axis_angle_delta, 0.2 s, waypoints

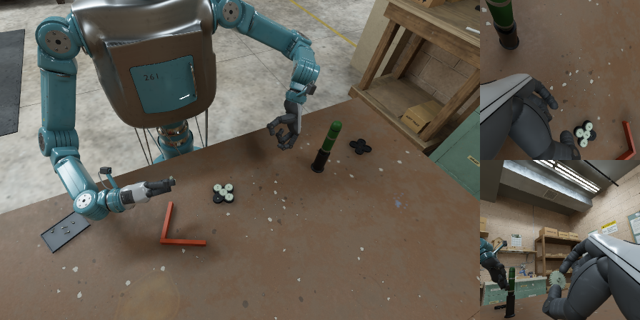R 485 -88 160, -10 96 -26, 65 26 71, 13, tips 17 28 107, 18 66 108, 6 45 64. L 473 230 166, 19 -92 -36, -35 -40 85, 25, tips 17 -19 106, 17 -75 107, 7 -44 74. Base. Camera 893 -102 744, -54 28 -79, 43 90 3

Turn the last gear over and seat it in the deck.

right position: -0.9 -1.8 -1.6; rotation: -0.97 0.06 0.25 17.5; gripper: 0.9; thumb: 0.0 0.2 -0.1; index: 0.0 -0.4 -0.2; middle: 0.0 0.0 0.0
left position: -1.2 9.2 -1.3; rotation: 0.88 0.34 0.32 14.0; gripper: 2.6; thumb: 0.0 0.0 0.0; index: 0.0 -0.1 0.0; middle: 0.0 0.0 -0.1
base: 0.0 0.1 0.0
